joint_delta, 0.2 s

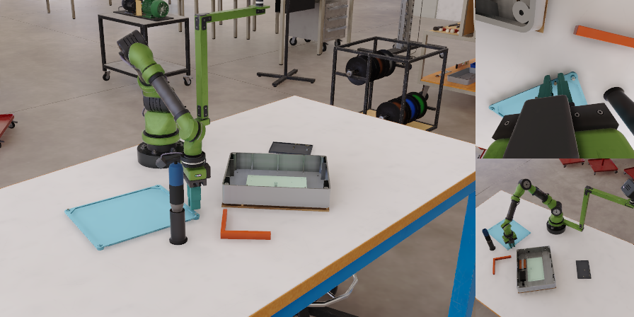R joints 60 41 44 107 -53 56 -76, 372 -178 29, 0 0 -100, 90 -43 0, 14. Camera 1523 -1155 803, -65 65 -39, 71 71 0

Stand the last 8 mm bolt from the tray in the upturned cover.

R502500501501501497500500
